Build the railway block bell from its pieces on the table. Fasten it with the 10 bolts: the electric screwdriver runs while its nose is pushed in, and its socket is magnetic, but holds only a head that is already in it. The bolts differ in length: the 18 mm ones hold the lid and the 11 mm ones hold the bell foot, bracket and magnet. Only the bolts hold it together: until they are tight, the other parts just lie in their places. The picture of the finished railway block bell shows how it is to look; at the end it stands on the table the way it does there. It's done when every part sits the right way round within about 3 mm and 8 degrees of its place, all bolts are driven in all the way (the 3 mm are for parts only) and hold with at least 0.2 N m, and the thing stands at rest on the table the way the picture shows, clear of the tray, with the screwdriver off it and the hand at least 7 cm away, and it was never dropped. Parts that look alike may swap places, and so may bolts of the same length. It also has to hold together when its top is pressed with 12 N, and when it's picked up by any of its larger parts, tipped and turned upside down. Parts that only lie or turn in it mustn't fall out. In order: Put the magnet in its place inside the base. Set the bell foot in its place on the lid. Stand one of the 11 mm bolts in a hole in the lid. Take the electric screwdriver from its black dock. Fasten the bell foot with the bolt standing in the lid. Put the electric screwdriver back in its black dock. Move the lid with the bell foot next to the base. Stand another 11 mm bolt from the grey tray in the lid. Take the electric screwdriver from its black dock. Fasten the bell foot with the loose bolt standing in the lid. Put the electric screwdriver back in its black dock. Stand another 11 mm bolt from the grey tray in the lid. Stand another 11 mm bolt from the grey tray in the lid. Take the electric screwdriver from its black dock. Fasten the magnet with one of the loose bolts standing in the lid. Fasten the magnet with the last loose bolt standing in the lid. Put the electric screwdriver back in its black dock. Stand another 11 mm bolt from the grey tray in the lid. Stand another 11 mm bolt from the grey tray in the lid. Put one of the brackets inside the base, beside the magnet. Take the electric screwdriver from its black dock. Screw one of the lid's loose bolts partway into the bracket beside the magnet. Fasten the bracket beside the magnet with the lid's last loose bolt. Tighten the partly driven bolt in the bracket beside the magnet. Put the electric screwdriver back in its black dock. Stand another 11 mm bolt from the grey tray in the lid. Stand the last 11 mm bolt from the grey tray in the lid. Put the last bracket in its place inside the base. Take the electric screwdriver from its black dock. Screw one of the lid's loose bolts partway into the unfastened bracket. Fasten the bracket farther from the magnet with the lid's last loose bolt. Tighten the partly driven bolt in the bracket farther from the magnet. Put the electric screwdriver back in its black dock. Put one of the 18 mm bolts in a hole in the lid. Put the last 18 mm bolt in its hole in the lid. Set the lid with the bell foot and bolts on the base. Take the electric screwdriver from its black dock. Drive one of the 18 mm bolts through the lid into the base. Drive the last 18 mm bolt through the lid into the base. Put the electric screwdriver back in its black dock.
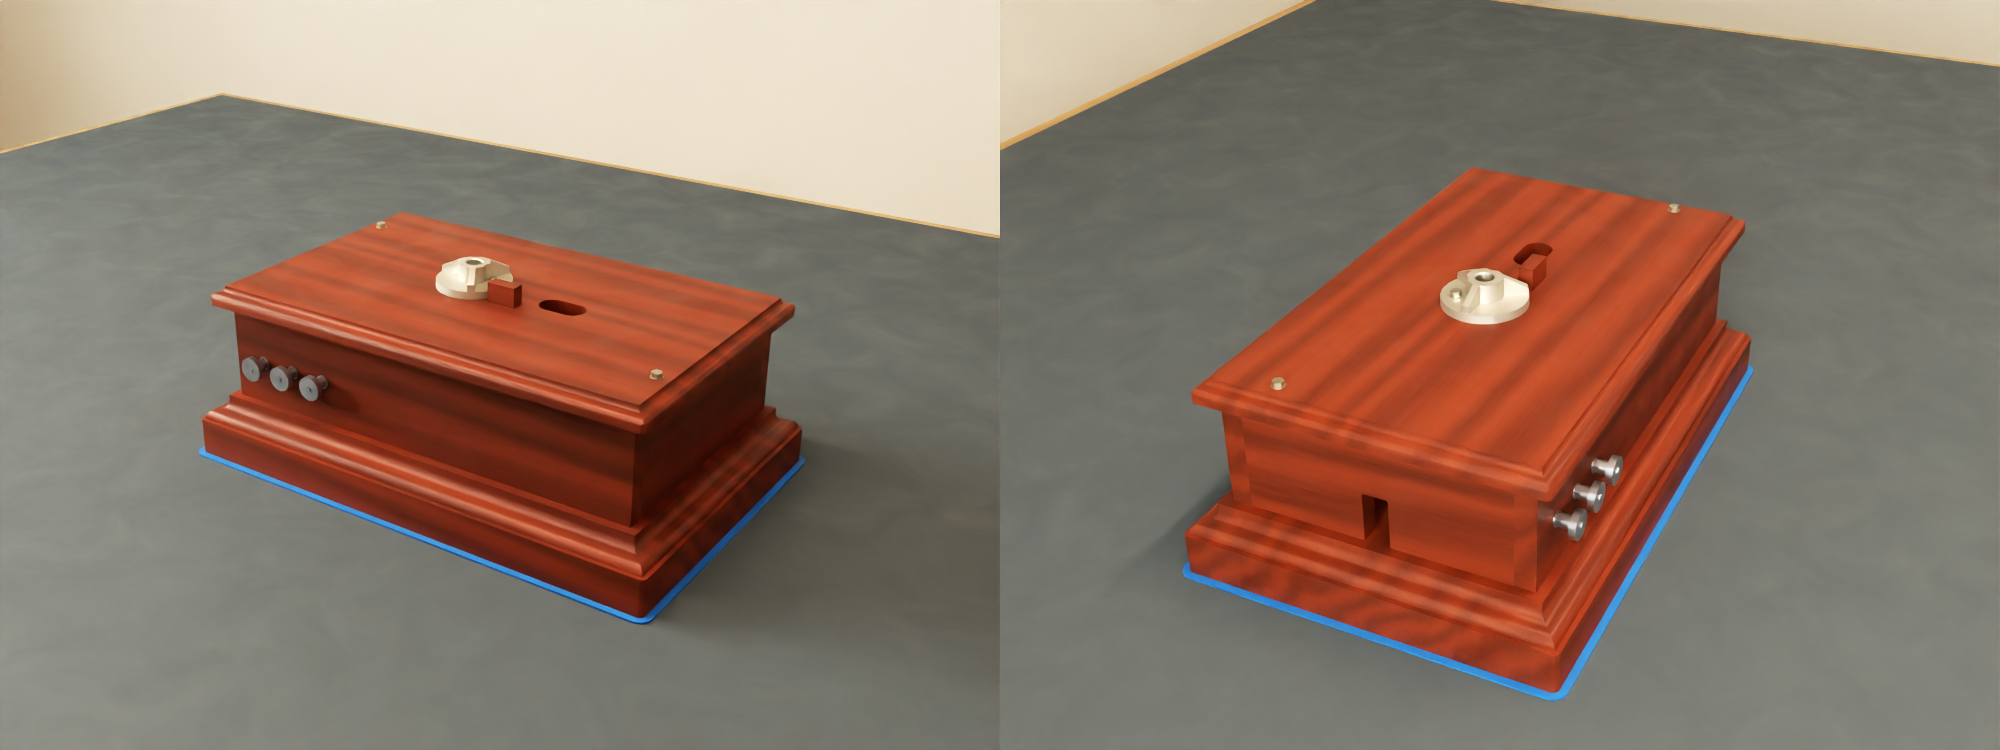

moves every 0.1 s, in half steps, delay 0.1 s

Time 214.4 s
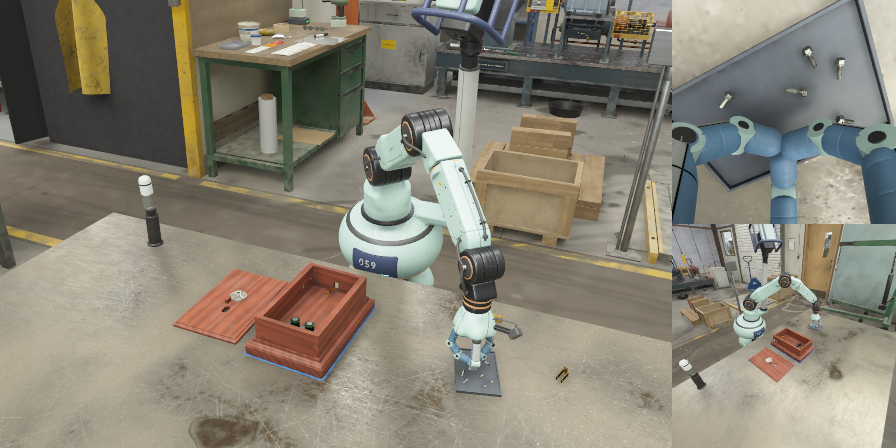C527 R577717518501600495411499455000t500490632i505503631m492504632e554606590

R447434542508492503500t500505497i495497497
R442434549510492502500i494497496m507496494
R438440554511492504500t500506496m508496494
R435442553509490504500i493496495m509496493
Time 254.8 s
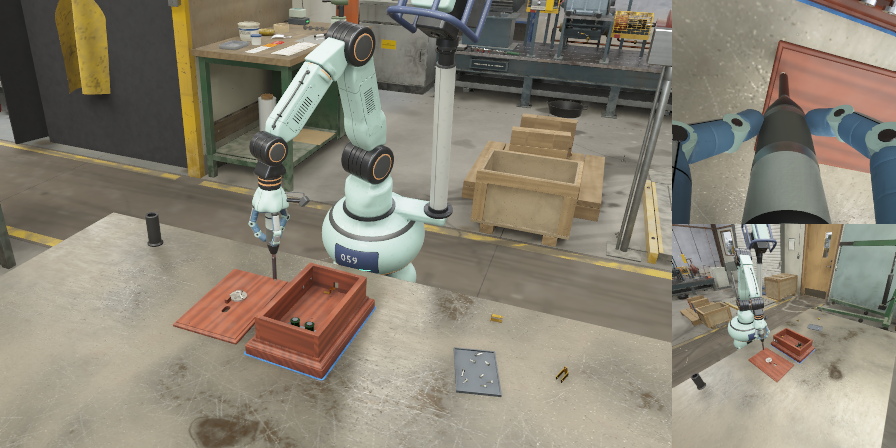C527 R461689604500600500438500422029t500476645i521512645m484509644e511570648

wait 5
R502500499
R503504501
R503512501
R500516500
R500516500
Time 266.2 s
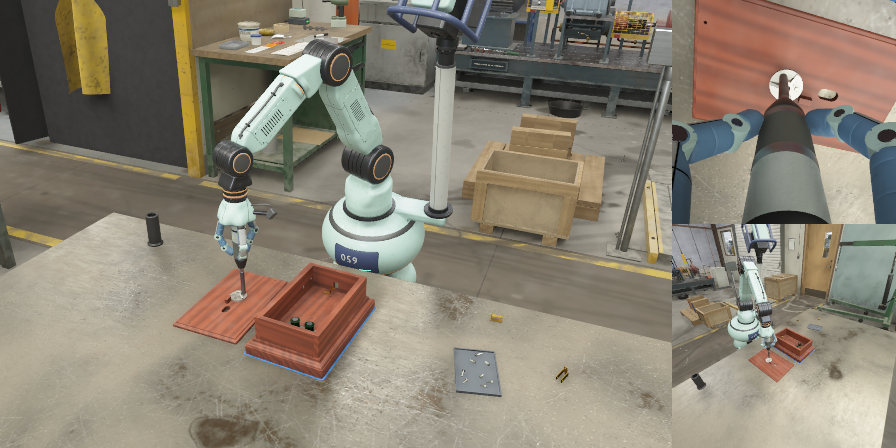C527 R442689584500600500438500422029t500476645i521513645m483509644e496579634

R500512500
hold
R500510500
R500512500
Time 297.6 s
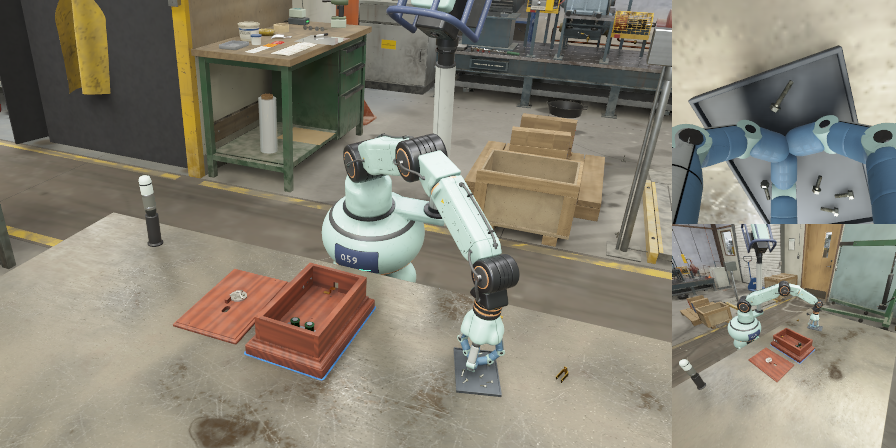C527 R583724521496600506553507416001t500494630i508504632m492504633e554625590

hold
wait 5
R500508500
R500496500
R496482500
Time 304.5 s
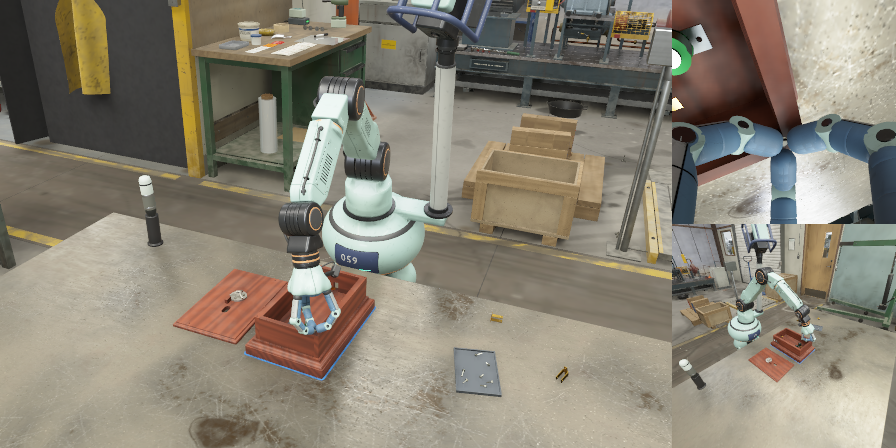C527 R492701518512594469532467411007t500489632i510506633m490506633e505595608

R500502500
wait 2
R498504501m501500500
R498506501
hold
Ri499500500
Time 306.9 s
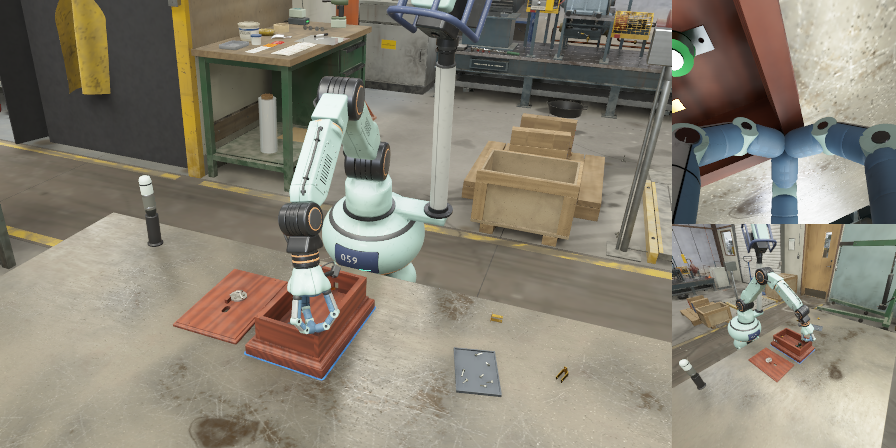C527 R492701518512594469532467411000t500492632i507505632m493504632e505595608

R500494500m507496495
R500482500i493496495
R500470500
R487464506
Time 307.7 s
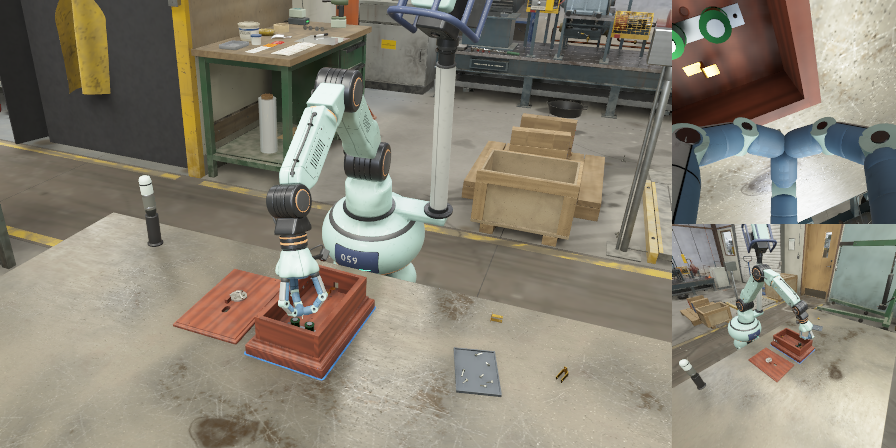C527 R480690523512594469531466411000t500492632i507504632m493504632e501590615

R407486542
R406492541501502502500m507497495
R403500542501504502500
R406512541
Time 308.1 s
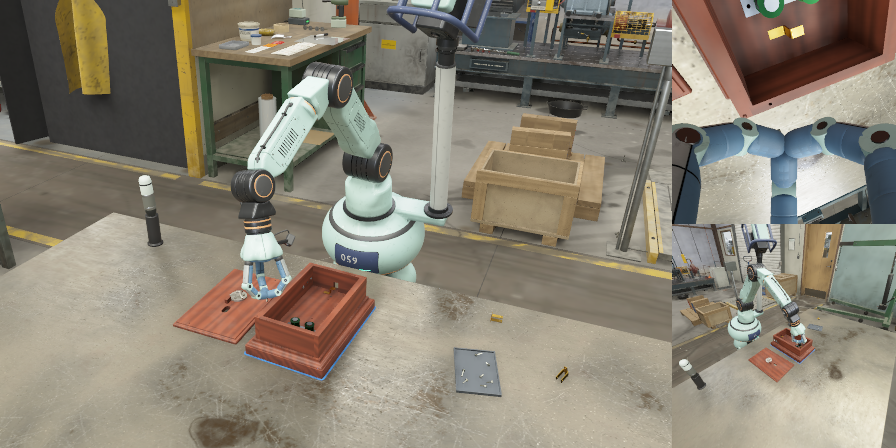C527 R460687533511594468530466411000t500492632i507504632m493504632e494590619

R406520541
R410530539500502500500
R412540538501504502500
R413550537501504502500
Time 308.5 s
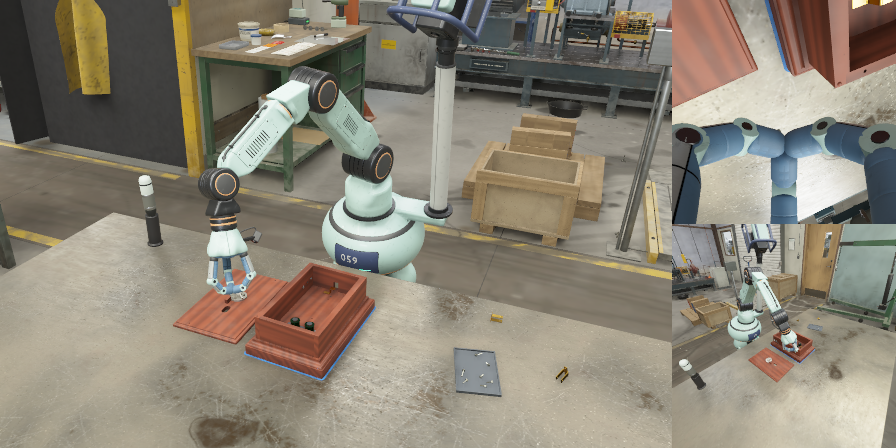C527 R439693542511594468528466410000t500492632i507504632m493504632e483596619

R419556534
R427560532500502500500m507498495
R436558528
R445556523501502502500
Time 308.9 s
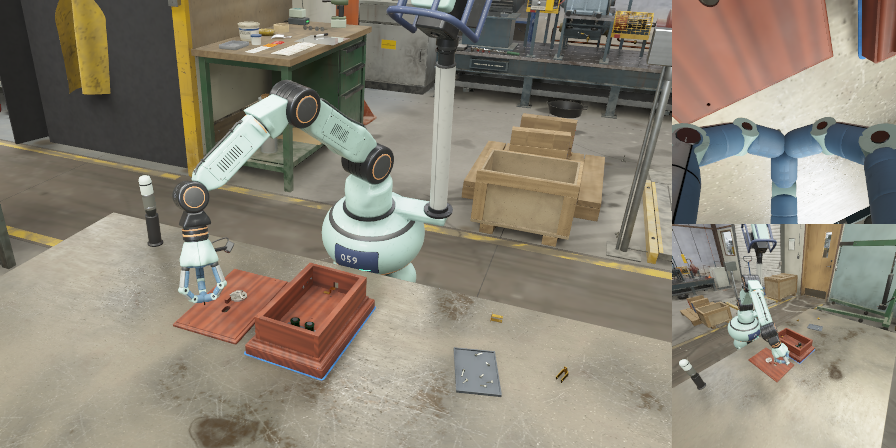C527 R422705549511594468527466410000t500492632i507504632m494504632e472606618

R459548521
R471540517
R485530510498502501500
R495520503m507497495
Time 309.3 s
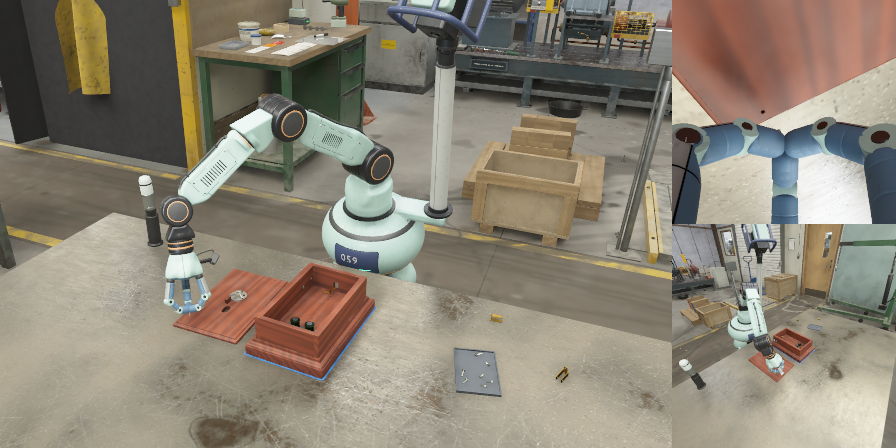C527 R413715553510594468526467409000t500492632i507504632m494505632e467612618

R498510501i492497495
R500502500501500502500
hold
hold
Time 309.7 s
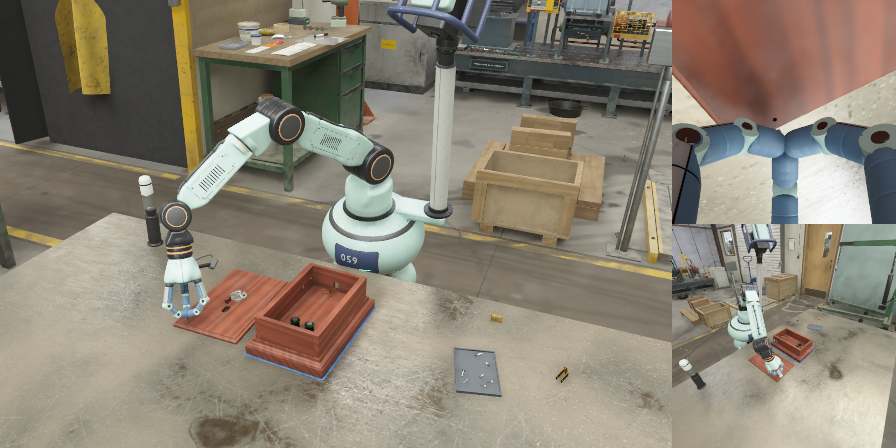C527 R413717553509594468526467409000t500492632i507505632m494505632e467612618

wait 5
Ri493496495m506496495
R498506501
R499510503
R501510502
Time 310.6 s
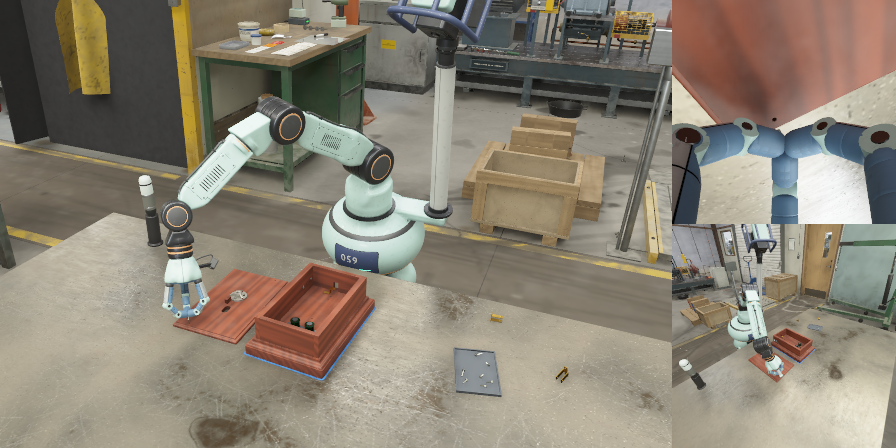C527 R413718553509594468526467409000t500492632i507504632m494504632e466613618

R500508500499502498500
R500506500
R500502500500500500500
hold
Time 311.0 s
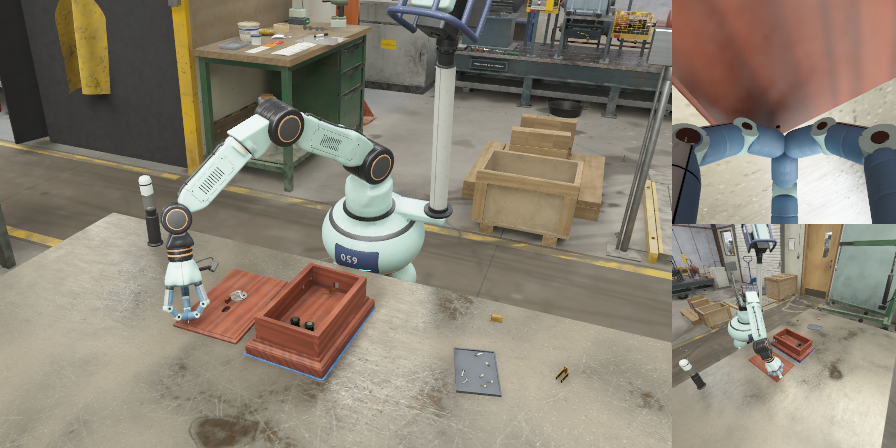C527 R413719554510594468525466409000t500492632i507504632m494504632e466613618

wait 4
R501500502
R501502502
R500504500
R500506500
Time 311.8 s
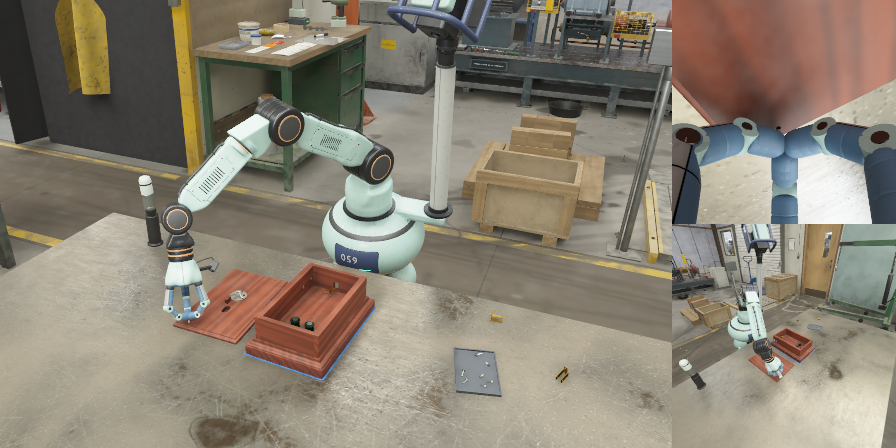C527 R413720554510594468525466409000t500492632i507504632m494504632e466614618

R500506500
hold
R500504500
hold
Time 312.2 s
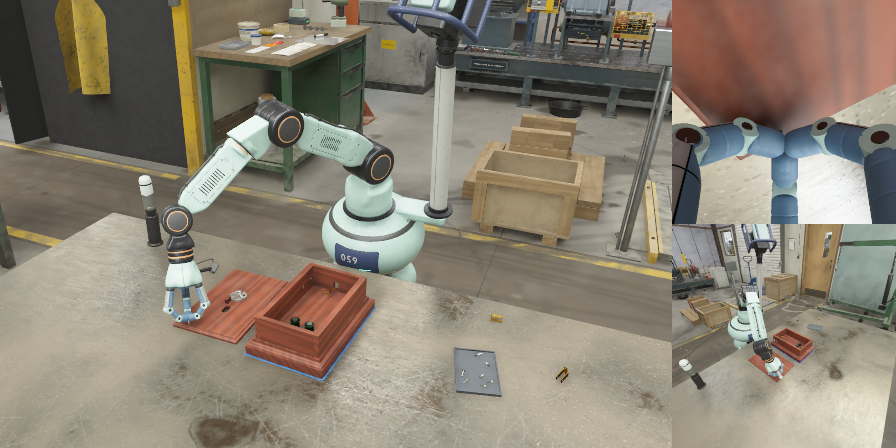C527 R413720554510594468525466409000t500492632i507504632m494504632e466614618

R500504500
hold
R500502500
hold
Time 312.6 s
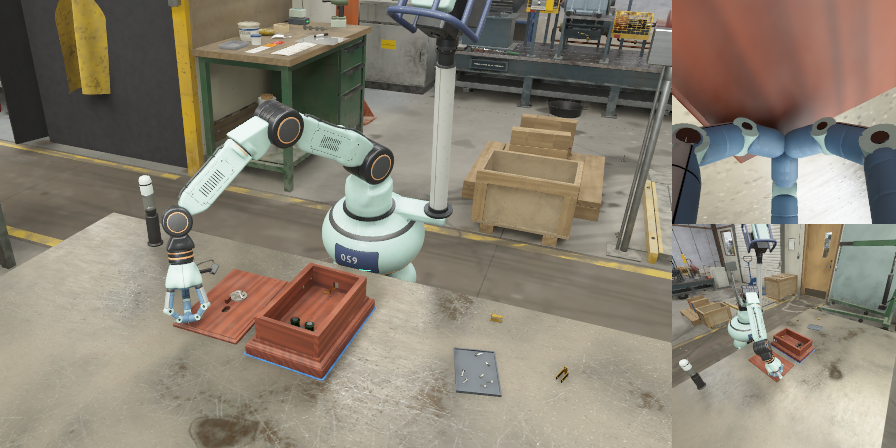C527 R413721554510594468525466409000t500492632i507504632m494504632e466614617

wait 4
Ri495497497m505497497
Rt500501499i498499499m502499499
Rt500499500i501501500m499501500
Rt500496500i503502500m497502500
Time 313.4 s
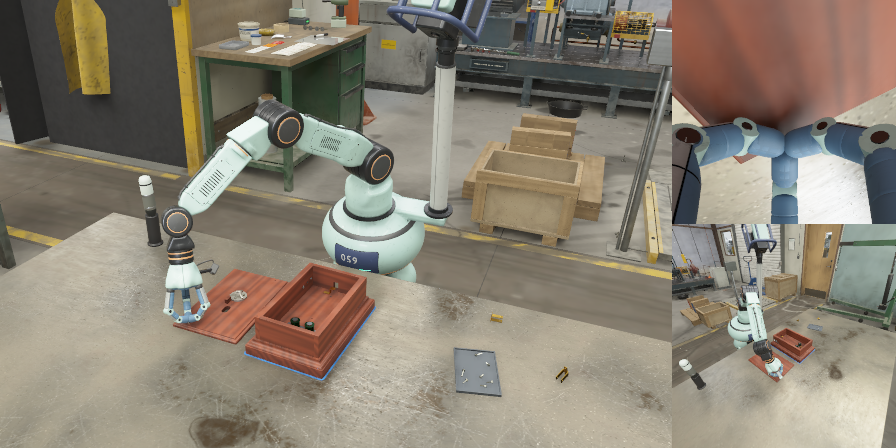C527 R413721554510594468525466409000t500492632i507505632m493504632e466614617

Rt500495500i504502500m496503500
hold
Rt500496500i502501500
Rm499500500
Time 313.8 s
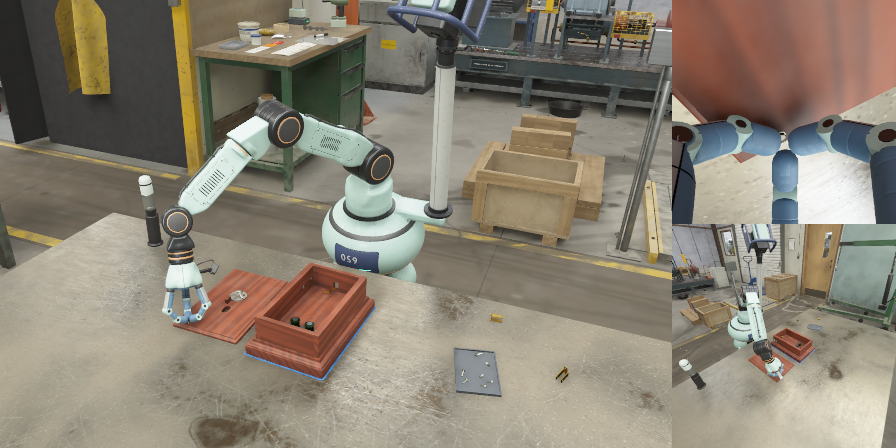C527 R413721554510594468525466409009t500488631i511507632m490507632e466614617

Rt500492501i504502500m495502500
R500498500t500492501i504502500
R500496500t500492502m496502501
Rt500495502i502501501
R500498500t500497501
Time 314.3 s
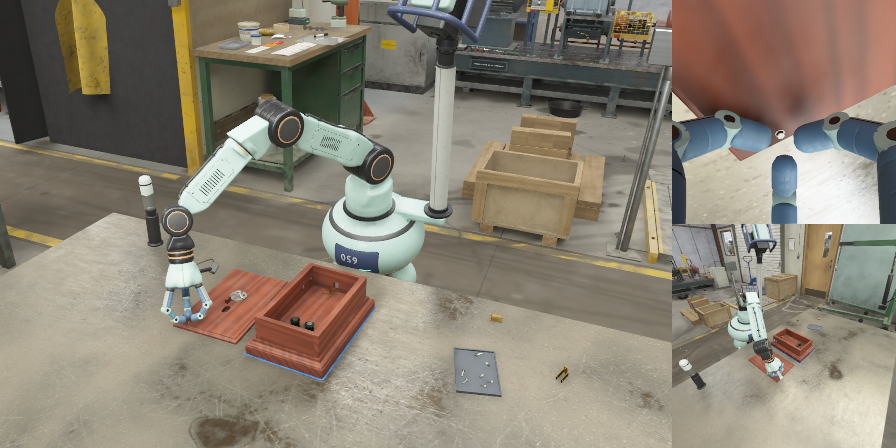C527 R413720554510594468525466409020t500480632i514508632m485509632e466614618

Rm499500500
Rt500499500i501500500
Rt500502500
hold
Rt500503500
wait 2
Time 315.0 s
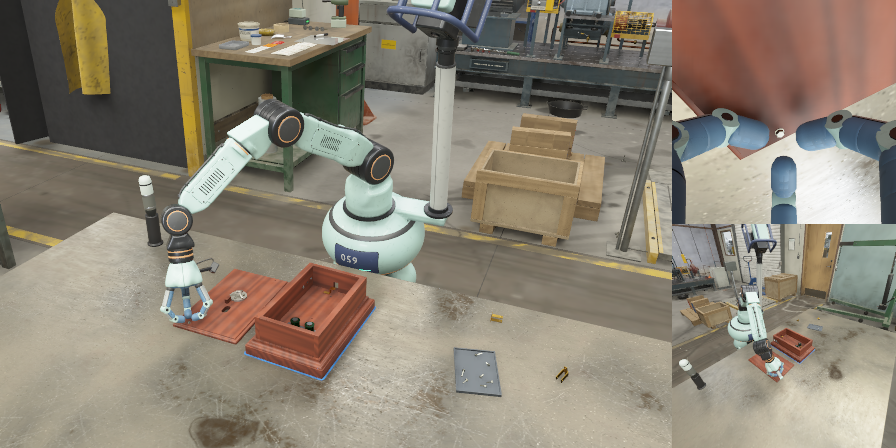C527 R413720554510594468525466409021t500481633i516509633m484509632e466614618

hold
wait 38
R502494499500498500500
R506482499501494502500
R522468495502488504500
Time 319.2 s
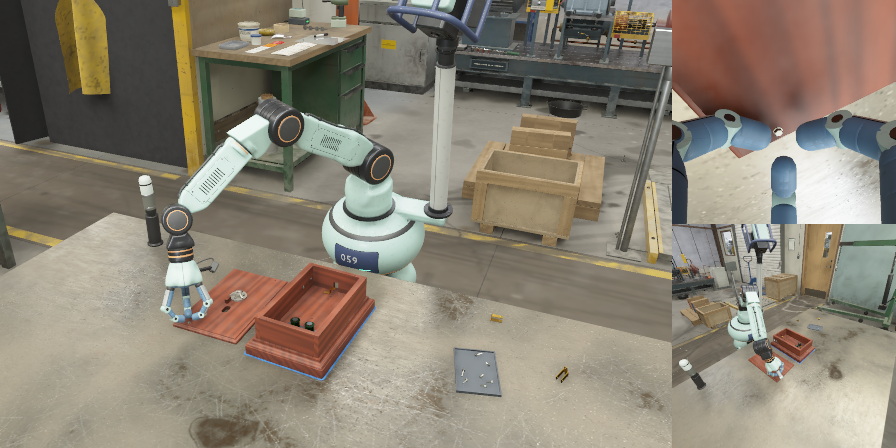C527 R415718554510594468528467410020t500482633i516509633m484509632e467613618

R543458487502484508500
R560454481500480509500
R573452477502476508500
R580452476503474510500t500505500i495498500m504498500
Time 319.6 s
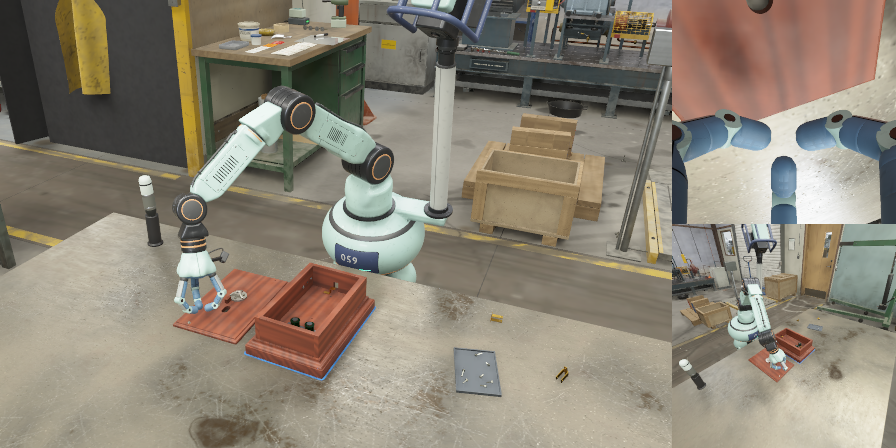C527 R426709550509595470542470415020t500482633i516509633m484509632e476603618

R583454474503474510500
R584458476502474508500t500505500i495498500m504498500
R585462477502474508500t500501499i498499499m502499499
R583464478503472510500t500505496i493495495m507496495
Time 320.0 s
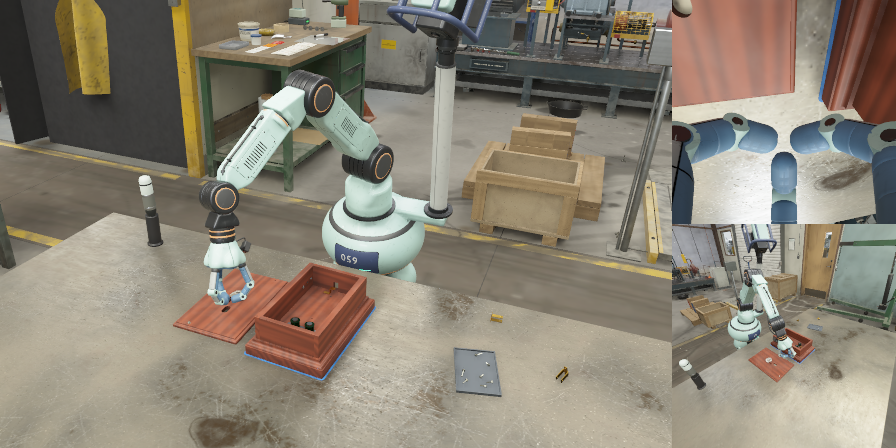C527 R447698544506596473563475426010t500487632i511507632m489507632e488593619

R584464476504472509500t500509494i488493491m512493491
R588466474504470509500i489493491m512493491
R590472475502470508500i493496495m508496496
R589478473502470508500t500497503i504503504m497502504
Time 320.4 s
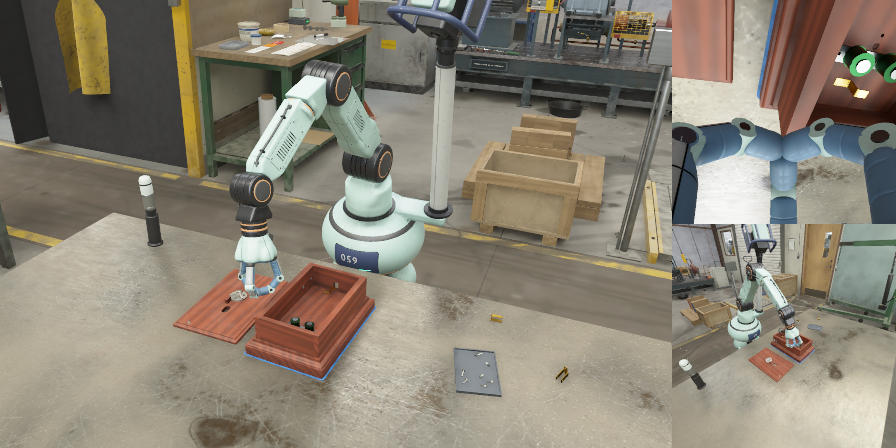C527 R464692539505597476578481440000t500492629i506503629m494503629e499587620

R584482476504470509500
R586484475504468509500
R587486477504468507500
R589490477504468507500m499501501
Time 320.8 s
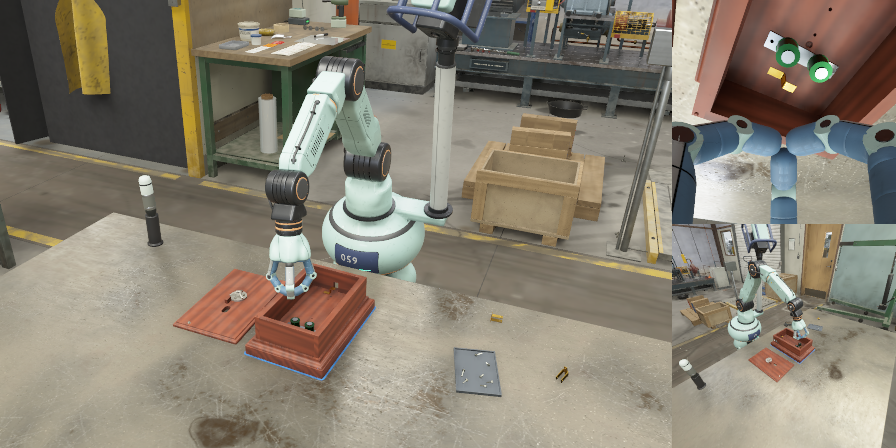C527 R483688534503598480591489460006t500489632i509506632m491505632e506585619

R591496476504468507500
R592500474504468507500
R589502473504468507500
R588504471504466507500
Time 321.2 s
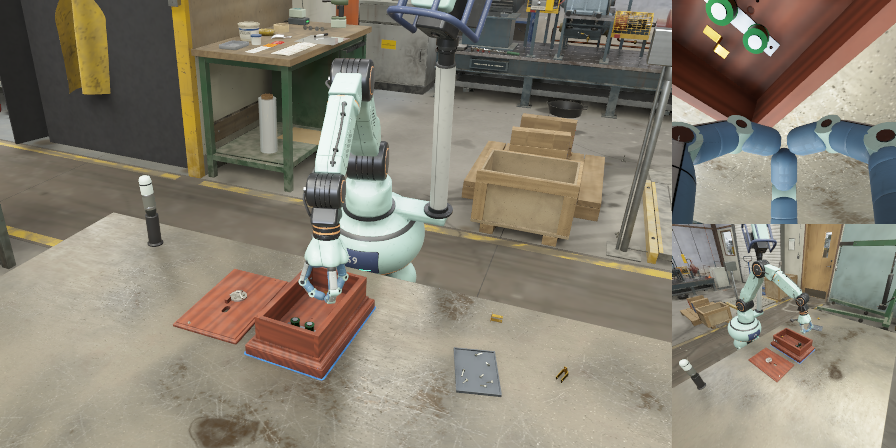C527 R503688528501599484598496483006t500489632i510506633m490506633e514586615

R588506471504466507500
R589510473504468507500
R588514476504470507500
R589518473505468506500
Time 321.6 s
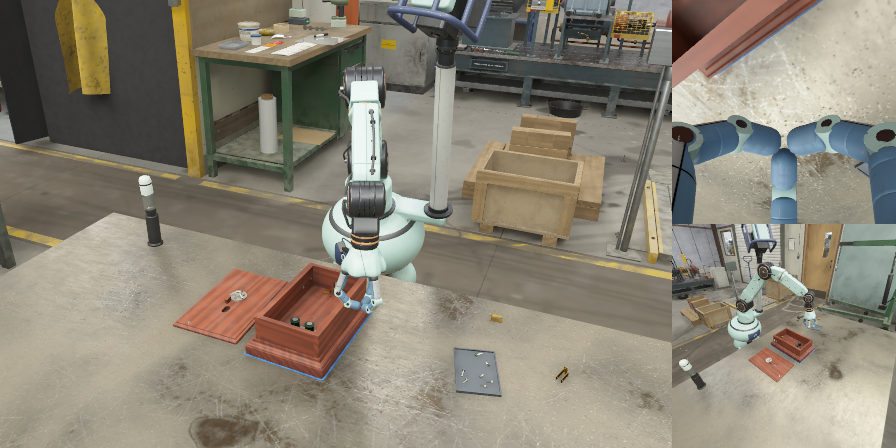C527 R523690522499599487600502508006t500489632i510506633m490506633e521590609

R588524474504470504500
R585528477504472504500
R586530479504470504500
R585532477504470504500
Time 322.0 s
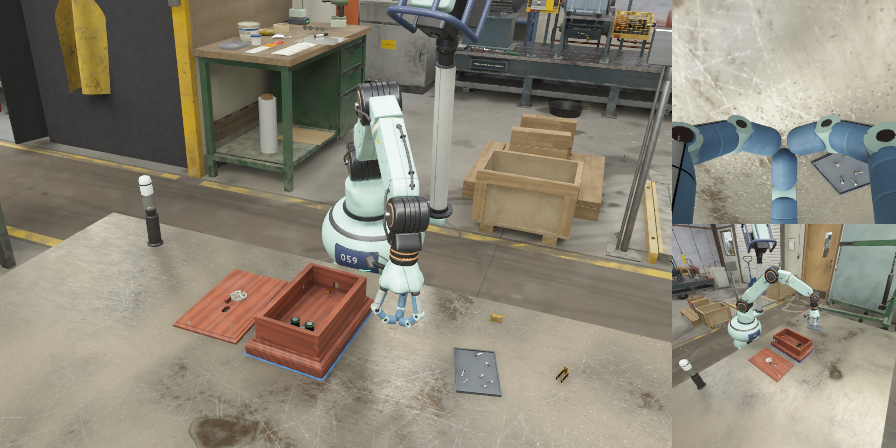C527 R544697516497600491594506534006t500489632i510506633m490506633e530598601

R586534475502472504500
R588538474502474504500
R591542472504474503500
R583542474504474503500
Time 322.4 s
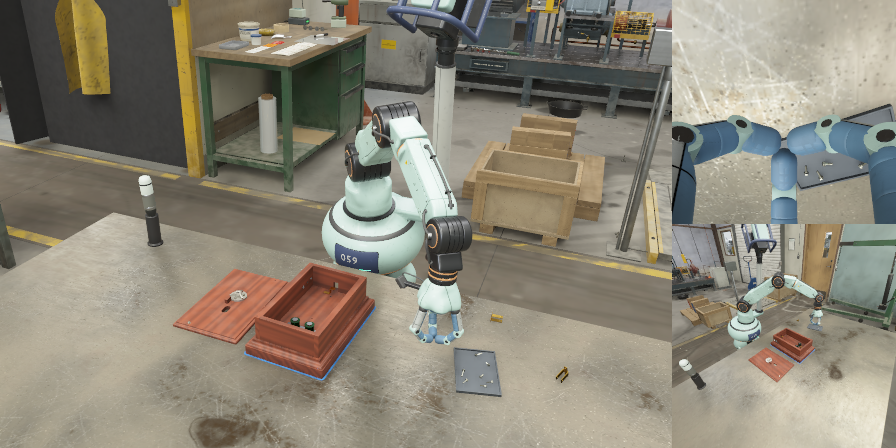C527 R561704511496600493586507550006t500489632i510506633m490506633e541611594

R573538477504476503500
R560534481504478503500
R547532483503480501500
R530528489501486502500
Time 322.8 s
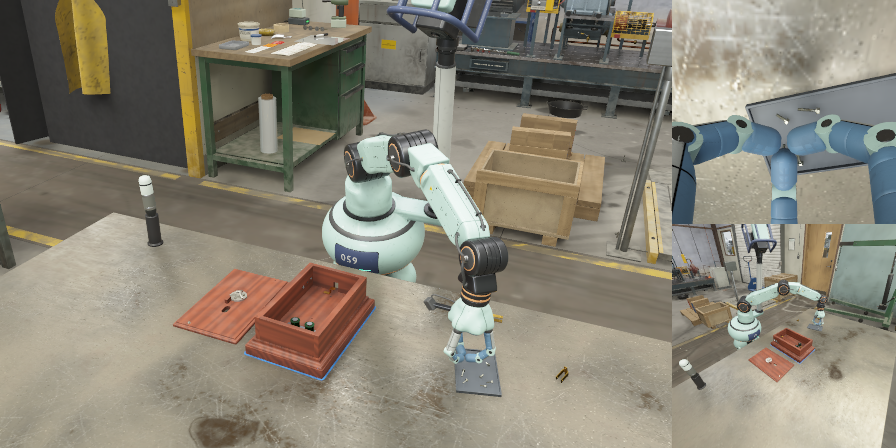C527 R575712507494600496576507565006t500489632i510506633m490506633e550626588

R513524495501492502500
R504518498500496500500
hold
hold
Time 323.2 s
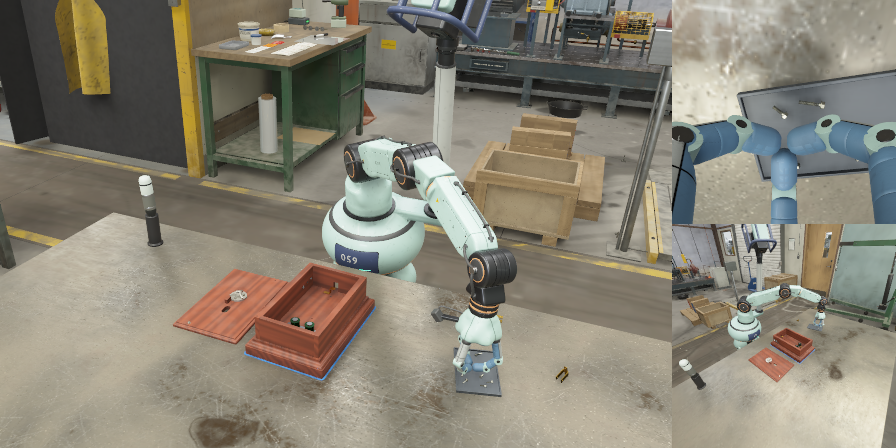C527 R577716506494600496573507568006t500489632i510506633m490506633e551630587

hold
hold
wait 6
R500504500
R498520501499506498500
